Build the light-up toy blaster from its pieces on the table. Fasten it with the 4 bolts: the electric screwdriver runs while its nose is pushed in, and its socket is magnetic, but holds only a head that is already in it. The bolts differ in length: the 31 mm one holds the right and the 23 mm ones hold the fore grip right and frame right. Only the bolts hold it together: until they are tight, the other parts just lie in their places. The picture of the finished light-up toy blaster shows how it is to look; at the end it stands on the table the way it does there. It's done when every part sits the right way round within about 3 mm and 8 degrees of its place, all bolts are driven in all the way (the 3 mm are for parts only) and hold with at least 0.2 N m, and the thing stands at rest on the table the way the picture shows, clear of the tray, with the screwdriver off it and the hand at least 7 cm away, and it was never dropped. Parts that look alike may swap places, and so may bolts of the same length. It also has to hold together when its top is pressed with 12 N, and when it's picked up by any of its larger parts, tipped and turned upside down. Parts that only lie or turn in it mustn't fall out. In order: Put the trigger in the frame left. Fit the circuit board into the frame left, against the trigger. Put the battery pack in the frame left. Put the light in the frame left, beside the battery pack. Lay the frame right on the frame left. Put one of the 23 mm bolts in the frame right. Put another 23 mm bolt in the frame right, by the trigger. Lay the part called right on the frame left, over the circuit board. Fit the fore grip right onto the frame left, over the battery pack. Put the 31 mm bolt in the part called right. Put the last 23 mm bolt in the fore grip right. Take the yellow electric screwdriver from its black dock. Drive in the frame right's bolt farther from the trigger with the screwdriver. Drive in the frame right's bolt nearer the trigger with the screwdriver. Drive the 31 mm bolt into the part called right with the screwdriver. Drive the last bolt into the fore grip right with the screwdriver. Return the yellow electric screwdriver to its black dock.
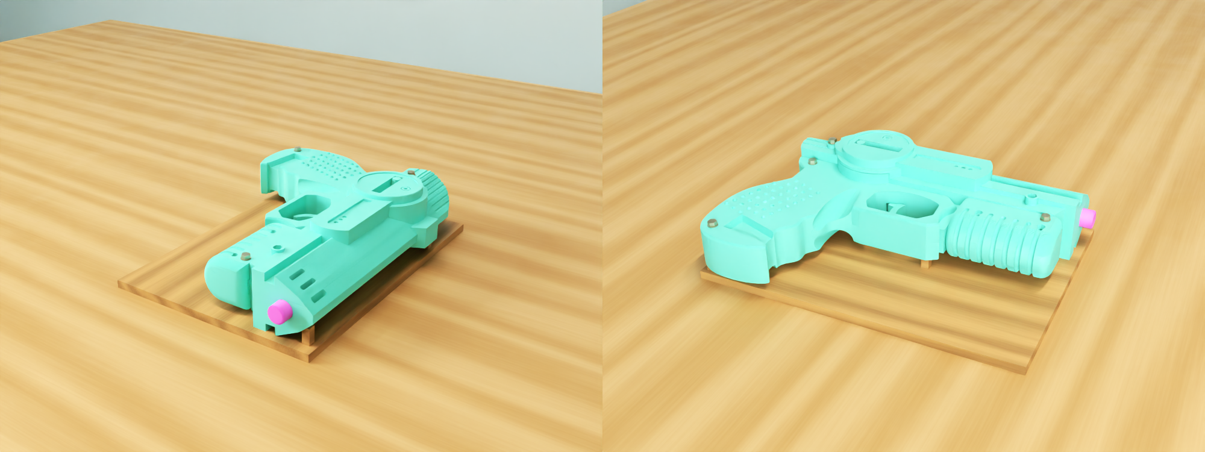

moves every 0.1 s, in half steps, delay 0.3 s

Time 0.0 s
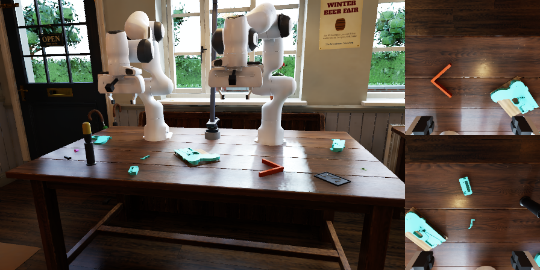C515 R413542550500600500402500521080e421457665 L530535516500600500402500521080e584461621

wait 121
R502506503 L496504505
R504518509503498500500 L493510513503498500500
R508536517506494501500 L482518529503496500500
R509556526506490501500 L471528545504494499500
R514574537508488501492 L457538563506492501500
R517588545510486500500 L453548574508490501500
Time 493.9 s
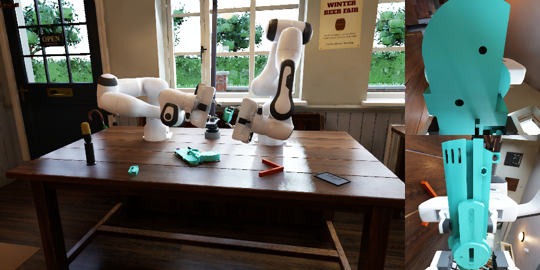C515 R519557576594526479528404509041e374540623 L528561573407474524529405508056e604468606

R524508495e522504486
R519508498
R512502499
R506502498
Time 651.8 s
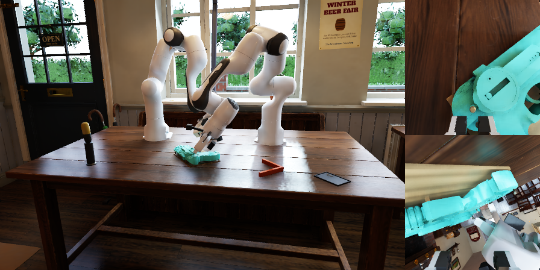C515 R502595598471551419578463449043e468469677 L490601566441579513521500598011e577475601

L573458477482506486500
L589462472477506483500
L595464470474508479500
L597466469475508477500
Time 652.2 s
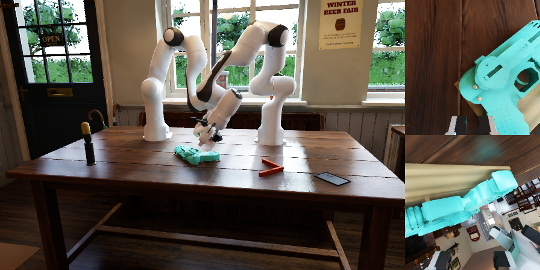C515 R502595598471551419578463449043e468469677 L497593564444583509523505597011e579468610

L603472467475508474500
L606478467474510472500
L607482466474510472500
L603484467477510473500
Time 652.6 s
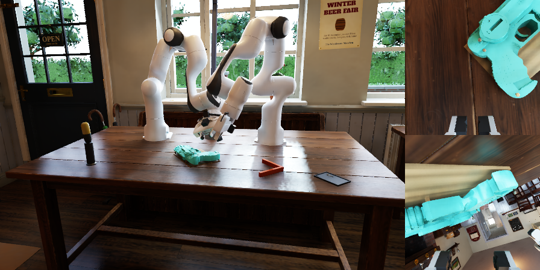C515 R502595598471551419578463449043e468469677 L516585557456590496529518594011e583460624

L597490469478508474500
L588494470481508475500
L575498476484506479500
L563502480487504483500
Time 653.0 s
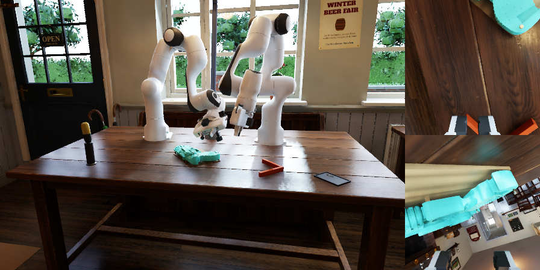C515 R502595598471551419578463449043e468469677 L541580549476595480542529586011e588456634

L549504482489504486500
L545506483492504486500
L543506484492506486500
L546506485491506489500
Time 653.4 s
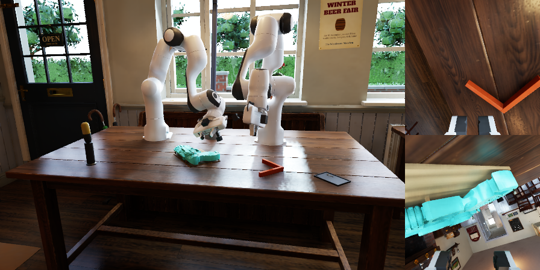C515 R502595598471551419578463449043e468469677 L555580545488595471549531581011e590456635

L546508485491506489500
L549512485492504486500
L552514485492504483500
L555516483492506483500
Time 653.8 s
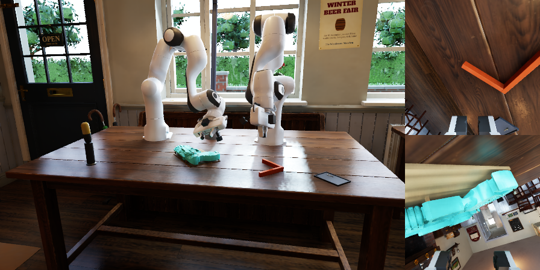C515 R502595598471551419578463449043e468469677 L564581542496594465555531577011e593456632

L557518482492506483500
L560522479491506482500
L563524477490506480500
L569528475490506477500
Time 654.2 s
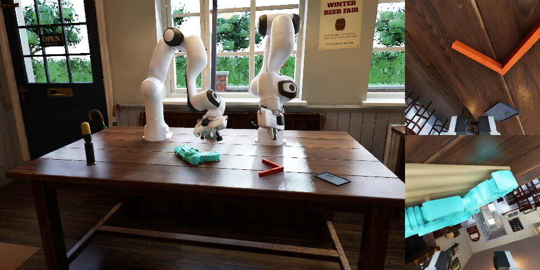C515 R502595598471551419578463449043e468469677 L575583538505591459561530574011e598457627

L578532473491506474500
L585538473491506472500
L589542472490506470500
L589544472490506467500
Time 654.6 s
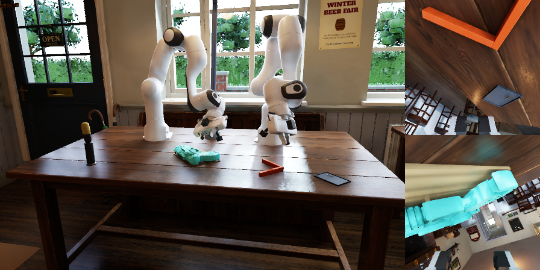C515 R502595598471551419578463449043e468469677 L591589533518585451569525568011e602461618

L591550474490506467500
L589552475491504469500
L580550476493502470500e530536454
L567542479493502475500
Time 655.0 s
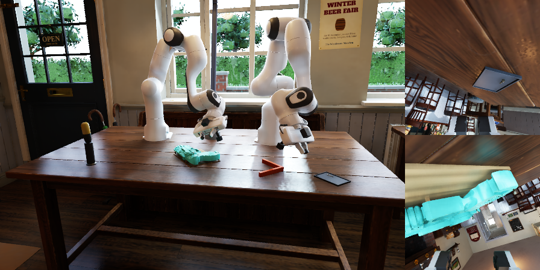C515 R502595598471551419578463449043e468469677 L607597527531577445575515564011e606465611

L549532485495502484500
L531518491496502488500
L515508496
hold
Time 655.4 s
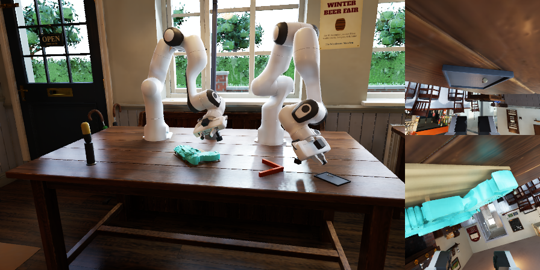C515 R502595598471551419578463449043e468469677 L624607522544566440579503561011e612472601

hold
hold
hold
hold
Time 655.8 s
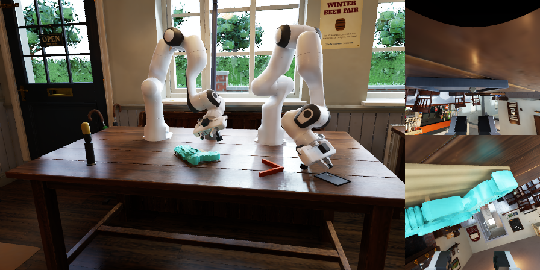C515 R502595598471551419578463449043e468469677 L629610521547563438580500561011e613475599

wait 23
L500504500
L500506500
L500512500
L500516500
L500522500
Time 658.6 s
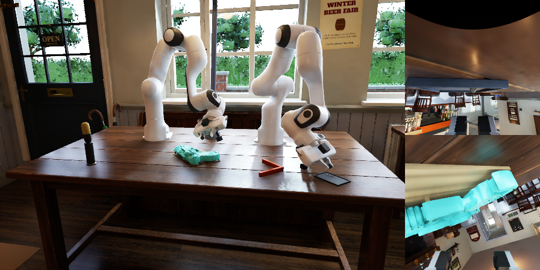C515 R502595598471551419578463449043e468469677 L628610521547563438580500561011e613475599

L500520500
L500516503
L500512503
L501506502
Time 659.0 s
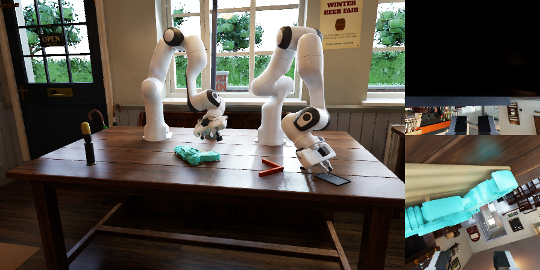C515 R502595598471551419578463449043e468469677 L629614521547563438580500561011e614477596

L501504502
L500502500
hold
hold
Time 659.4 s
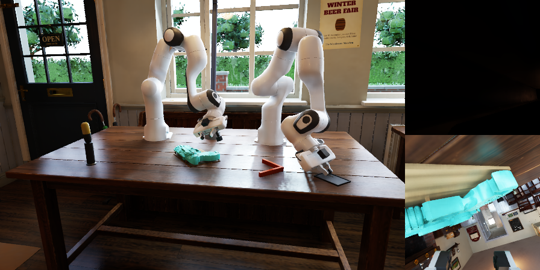C515 R502595598471551419578463449043e468469677 L629616521547563438580500561011e614478595

L500502500500500500489
hold
hold
hold
L500500500
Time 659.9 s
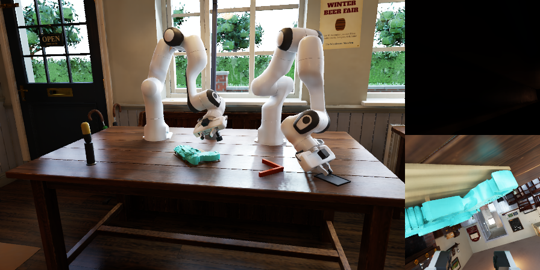C515 R502595598471551419578463449043e468469677 L629616521547563438580500561011e614479595

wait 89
R499500498499502498500
R493500498501506494500
R485500497503512490500
R472502496505522484500
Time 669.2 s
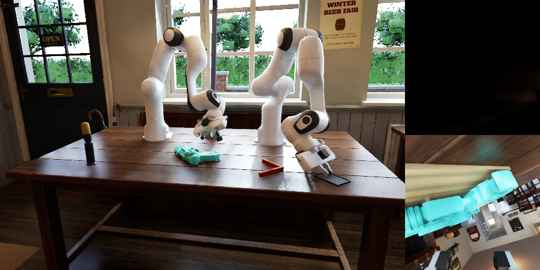C515 R502595598471551419578463449043e468469677 L629616521547563438580500561006e614479595

R462502496506532478500
R454502495508540474500
R449502496508544471500 L500496500
R448502497507546470500 L500490500
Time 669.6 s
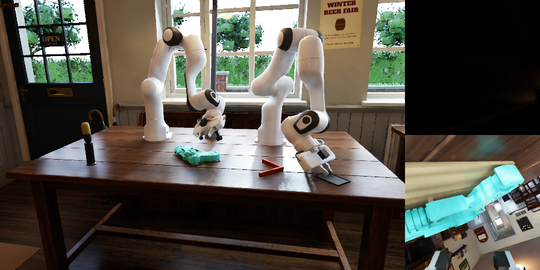C515 R499595597468555423570459442043e466468676 L629616521547563438580500561006e614479595

R450502500507548470500 L498480501
R451504502507548472500 L495468504501500502500
R455504504505548474500 L483460508504500505500
R458504507505548476500 L463462518504498509500
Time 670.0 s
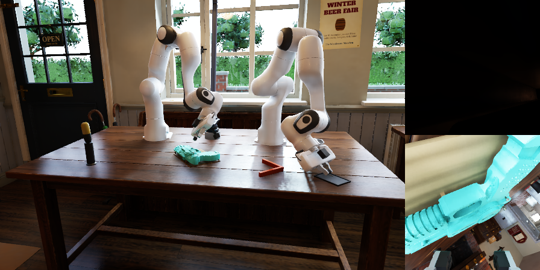C515 R489595597458566437539451422043e460465672 L629615521547563438580500561006e614478595

R459502509505550476500 L442470529507498515500
R460502510503552478500 L423482541509498521500
R464502512503552478500 L414490548511496524500
R467500513504552479500 L407496556512496526500
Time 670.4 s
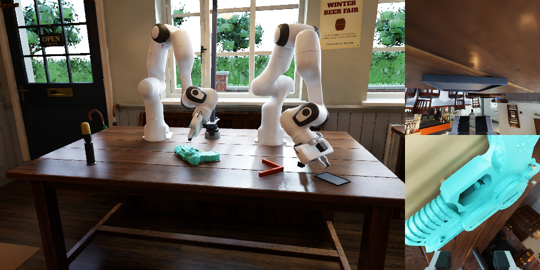C515 R479596598453577456499450414043e454463670 L625608523545565439579502561006e611472601

R465502514504552482500 L403494557513496527500
R470502513503552485500 L400494557515496526500
R472500516503552485500 L398494558515496526500
R475500517503552485500 L395496560515496526500
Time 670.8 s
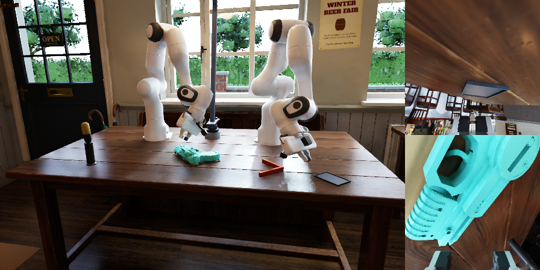C515 R470597601454586478453456423043e447461668 L605605535533578446576512564006e605466609

R478500517503554488500 L395496560515496526500
R479500516504554489500 L397496559515496526500
R482500516504554489500 L398496561517494525500
R485500517506554491500 L401494561517494525500
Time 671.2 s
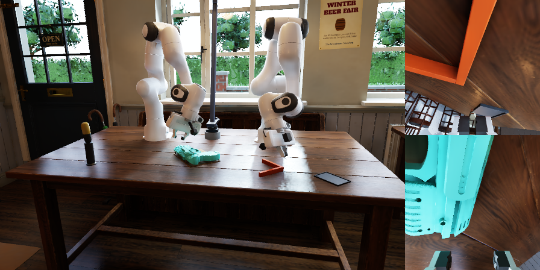C515 R465597604459591495426464443043e443460668 L586604546521587455572518568006e601463613

R486502518506554491500 L401494561517494525500
R487502515507554492500 L401492558517494525500
R488500514507554492500 L400492557518496524500
R493500513508554494500 L399490555518494524500
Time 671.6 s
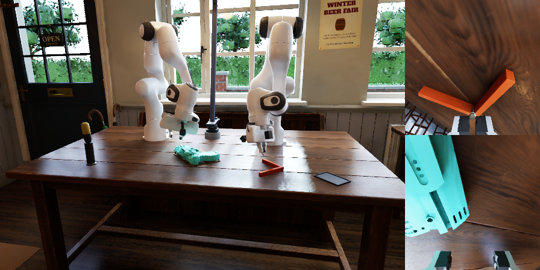C515 R461597607468594512407471477043e440459667 L564602558507594466565522573006e596462616

R494500515511554494500e502500499 L400492557518494524500
R494500512511554494500 L401492555518494524500
R494500509512554496500 L401492555520494523500e500510477
R496500508512554496500 L399490555520494523500
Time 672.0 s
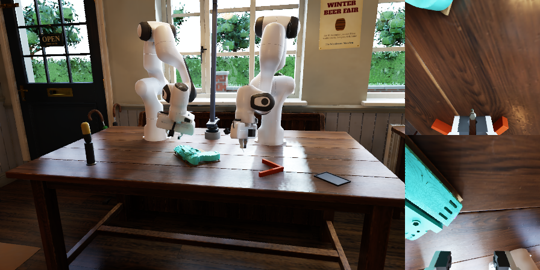C515 R459597611483594529405477519043e438458667 L541601572490598480556522580006e591461618

R496500508513552497500 L399490555521494521500
R498500507514552499500 L400492554521494521500
R499500506516552498500 L403492554521494521500
R499498506518554497500 L403492557523494520500
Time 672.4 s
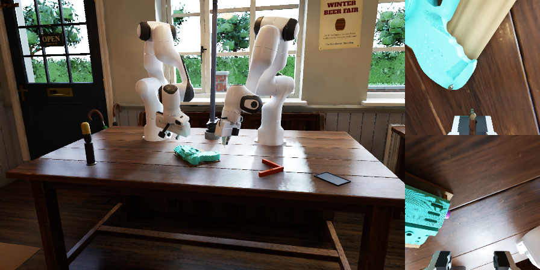C515 R458597613498592539416477550043e438459666 L522599582477597491550519584006e591463614

R498498501518554497500 L401490558523494520500
R499498498519552498500 L403490557523494520500
R499498498522550499500 L407494553522494519500
R499500496522550499500 L418502545519494515500
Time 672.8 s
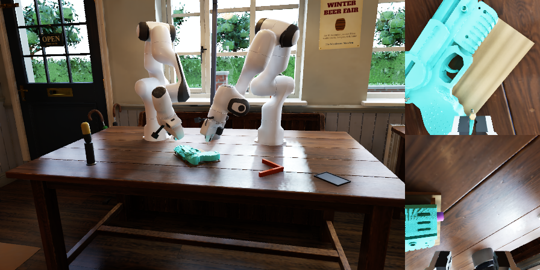C515 R458597615517587546441471576043e437459664 L502597594464593505544512589006e589469605

R498500494523550497500 L434510535515496513500
R497500492525550496500 L453516524510498510500
R496498491525550496500 L473520513506498505500
R496498488526548495500e513512477 L489518506
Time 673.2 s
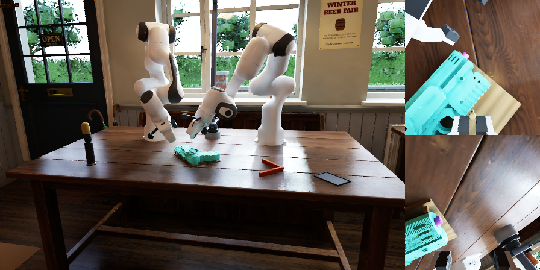C515 R458597614535580548473459587043e438460661 L483596605453586517539503592006e582477596

R495498486529546495500 L497514500
R495500486529546495500
R493500485531546494500
R489498483532546493500
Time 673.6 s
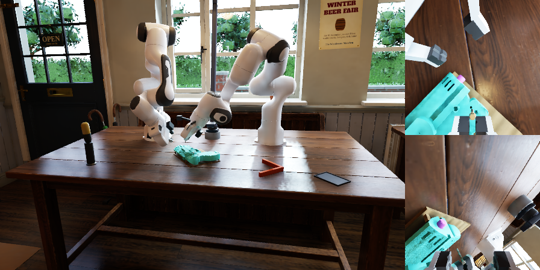C515 R458597612557569545507441581043e440463655 L476600608448583521537499593006e575483593

R488498481531542491500
R488498484527538492500
R490500487522530493500
R493498490515522496500
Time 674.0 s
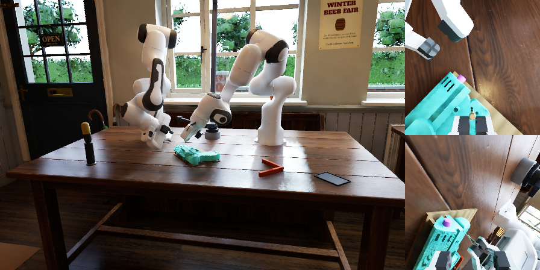C515 R456596609571558539526426562043e441466651 L476601608448583521537499593006e575483593

R497500492509512498500
hold
R500500500502502499500
hold
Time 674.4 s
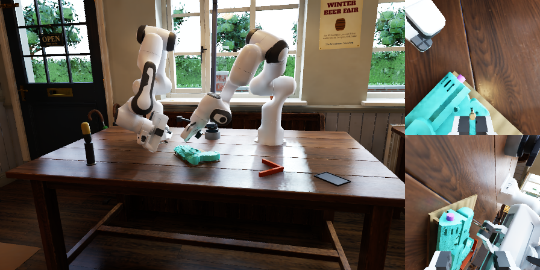C515 R454596605582549530535416540043e440469646 L476601608448583521537499593006e575483593

R500500500
hold
hold
hold
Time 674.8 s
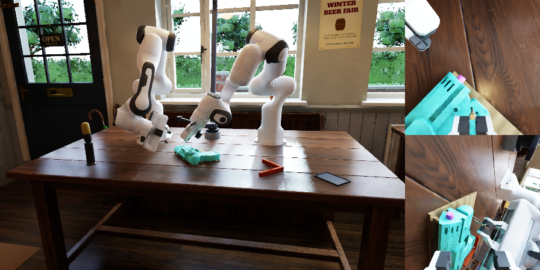C515 R454596605583548529535415539043e440469645 L476601608448583521537499593006e575483593

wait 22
L500502500
L500506500
L500508500
L500510500502500499500
L499510498
L500508500
L500506500
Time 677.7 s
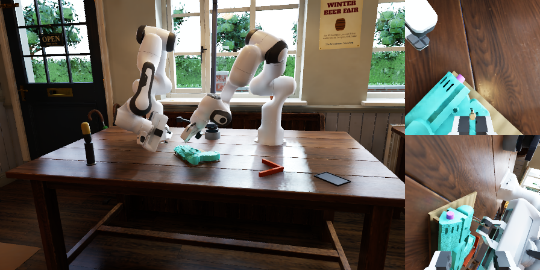C515 R454596605583548529535415539043e440469645 L476602608449583521538499593006e574484593

L500506500
hold
L499506498
hold
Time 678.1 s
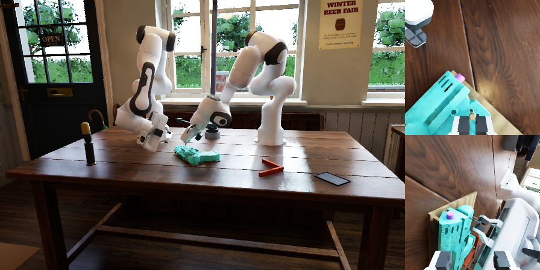C515 R454596605583548529535415539043e440469645 L476604608449583522538498593006e574485592

hold
L501500502
hold
hold
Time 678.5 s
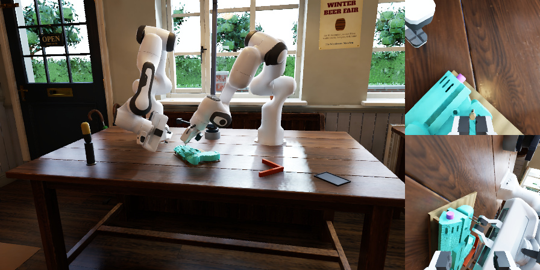C515 R454596605583548529535415539043e440469645 L476604608449583522538499593006e574485591

hold
hold
hold
hold
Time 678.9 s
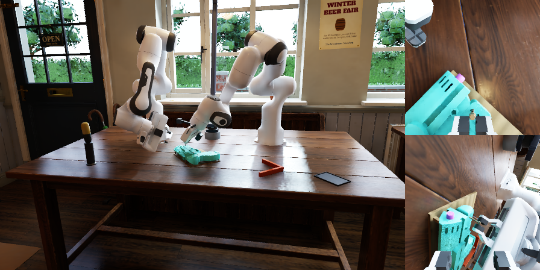C515 R454596605583548529535415539043e440469645 L476604608449583522538499593006e573485592

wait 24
L500498500
hold
L502498499
hold
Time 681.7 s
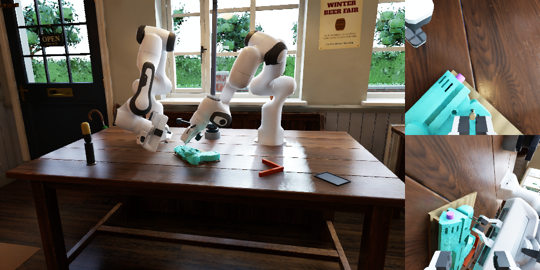C515 R454596605583548529535415539043e440469645 L476604608449583522537499593006e574485592

hold
L500504500
L500506500
hold
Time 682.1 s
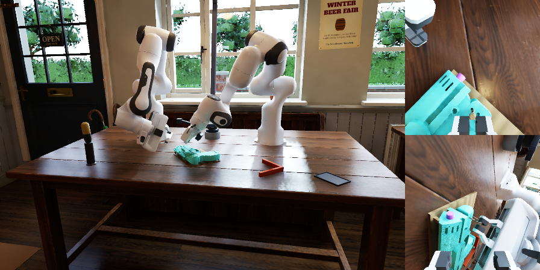C515 R454596605583548529535415539043e440469645 L476603608449583522538499593006e574485592

L500504500
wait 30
L500506500
L500508500
hold
hold
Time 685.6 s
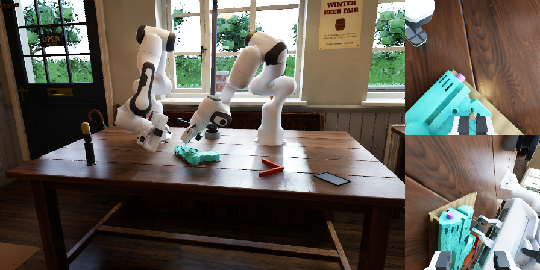C515 R454596605583548529535415539043e440469645 L476604608449583522538499593006e574485592

hold
hold
hold
hold
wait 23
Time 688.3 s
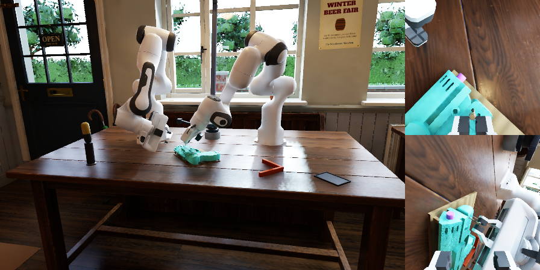C515 R454596605583548529535415539043e440469645 L476604608448583522537499593006e574485591

hold
hold
hold
L501506502
L501502502
L500500500
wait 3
L499502498
L499504498
L500504500
hold
hold
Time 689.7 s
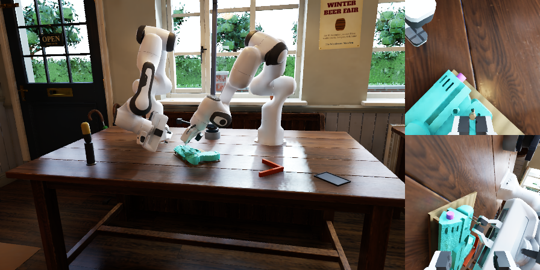C515 R454596605583548529535415539043e440469645 L476604608449583522538499593006e574485591

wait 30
L500506500
L500508500
hold
hold
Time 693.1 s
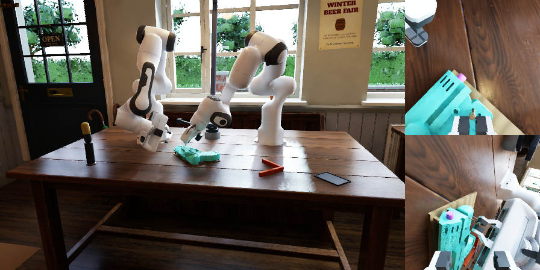C515 R454596605583548529535415539043e440469645 L476604608449583522537499593006e574485591

hold
hold
hold
hold
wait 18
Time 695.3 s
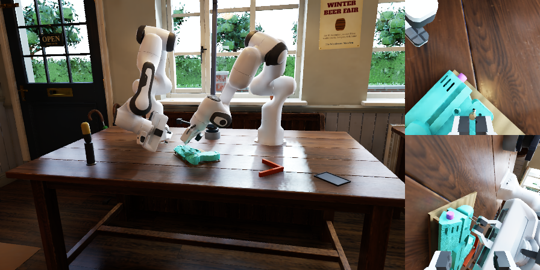C515 R454596605583548529535415539043e440469645 L476604608449583522538499593006e574486591

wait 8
L500506500
L500502500
L500500500
L500498500
hold
L499500498
L500504500
L500506500
hold
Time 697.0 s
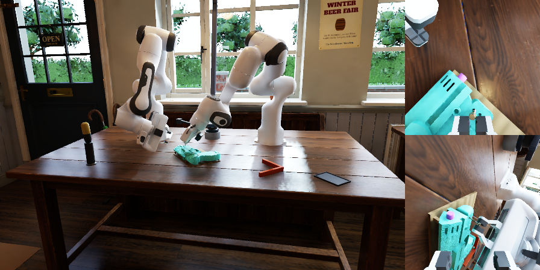C515 R454596605583548529535415539043e440469645 L476604607449583522537499593006e574485591

hold
hold
hold
hold
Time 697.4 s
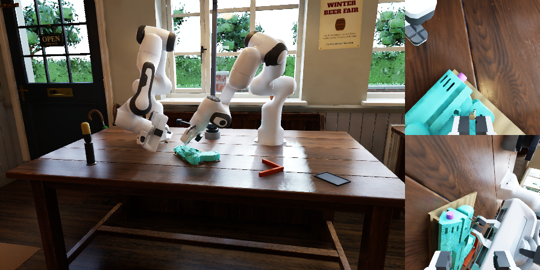C515 R454596605583548529535415539043e440469645 L476604607449583522537499593006e573486591

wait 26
L500502500
hold
L500504500
L502506499
L502508499
L500506500
L500504500500500500514
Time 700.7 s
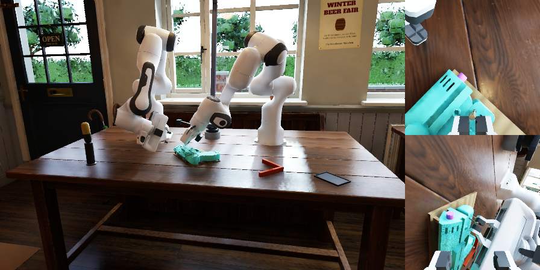C515 R454596605583548529535415539043e440469645 L476605607449583522538499593006e573486591

L502502499500500500506
hold
hold
hold
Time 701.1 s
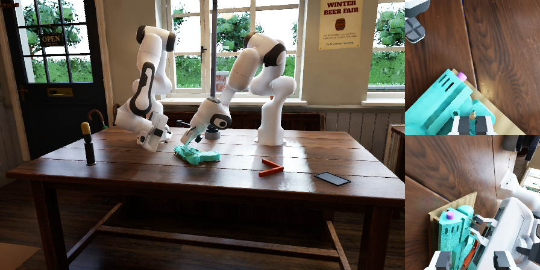C515 R454596605583548529535415539043e440469645 L476606607449583522538498593017e572487591

hold
hold
hold
hold
